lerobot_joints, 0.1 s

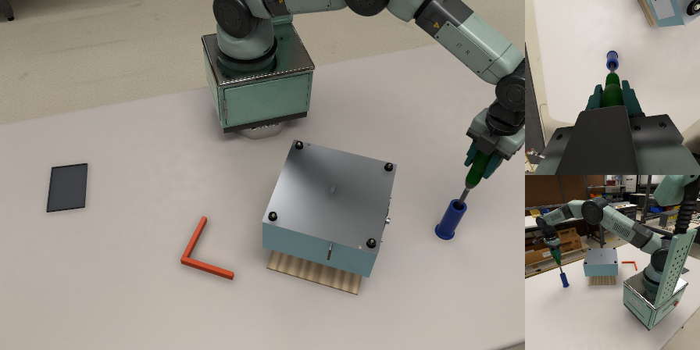R joints -37 55 -4 54 3 71 97, 521 342 265, 0 0 -100, -89 -45 0, 34. Camera 1046 -285 1085, -60 17 -78, 27 96 0
{"j1.pos": -37.3, "j2.pos": 55.0, "j3.pos": -3.8, "j4.pos": 54.2, "j5.pos": 3.2, "j6.pos": 70.5, "j7.pos": 96.9, "grip.pos": 36}

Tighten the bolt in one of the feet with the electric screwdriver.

{"j1.pos": -36.9, "j2.pos": 50.5, "j3.pos": -4.1, "j4.pos": 55.1, "j5.pos": 3.2, "j6.pos": 74.1, "j7.pos": 96.5, "grip.pos": 0}
